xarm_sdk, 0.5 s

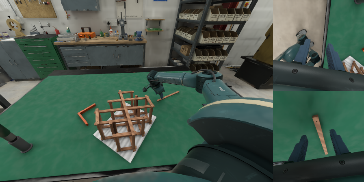R 493 -537 62, -4 -42 -91, 100 -9 0, 50. L 401 289 273, 0 0 -100, 76 -64 0, 37. Base. Head -35 38. Camera 100 -49 569, 65 -45 -61, -57 -82 0
right.set_servo_cartesian([492.9, -536.9, 62.0, -179.8, 24.9, 85.1])
right.set_gripper_position(387)
left.set_servo_cartesian([400.8, 289.1, 272.9, 179.9, -0.2, 49.9])
left.set_gripper_position(284)
base.move(0.0, 0.0, 0.0)
head.move(-34.6, 37.9)

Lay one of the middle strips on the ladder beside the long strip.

right.set_servo_cartesian([489.4, -571.4, 55.4, -179.8, 24.9, 85.1])
right.set_gripper_position(279)
left.set_servo_cartesian([401.0, 289.0, 273.1, 179.9, -0.2, 49.9])
